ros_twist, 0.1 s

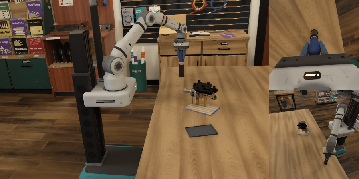R 488 504 166, 0 -1 -100, -94 35 0, 34. Base. Camera 529 -1617 758, -19 91 -38, 98 18 -7

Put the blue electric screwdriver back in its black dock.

twist: {linear: {x: 0.003, y: 0.005, z: -0.016}, angular: {x: 0.00, y: 0.00, z: 0.00}}
gripper: {position: 0.000}
cmd_vel: {linear: {x: 0.000, y: 0.000}, angular: {z: 0.00}}
